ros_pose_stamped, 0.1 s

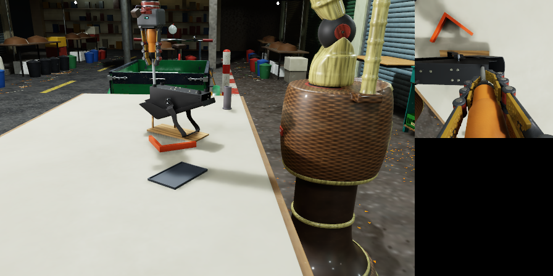R 696 16 273, -2 -1 -100, 91 -42 -1, 25. Base. Camera 454 1289 400, 3 -95 -31, -100 -3 1
pose: {position: {x: 0.6956, y: 0.0163, z: 0.2735}, orientation: {x: 0.843, y: 0.538, z: -0.010, w: 0.002}}
gripper: {position: 0.0248}
base: {forward: 0.0000, left: 0.0000, turn_left: 0.000}

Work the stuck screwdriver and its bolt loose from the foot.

pose: {position: {x: 0.6942, y: 0.0169, z: 0.2717}, orientation: {x: 0.843, y: 0.538, z: -0.015, w: 0.002}}
gripper: {position: 0.0066}
base: {forward: -0.0001, left: 0.0000, turn_left: 0.000}
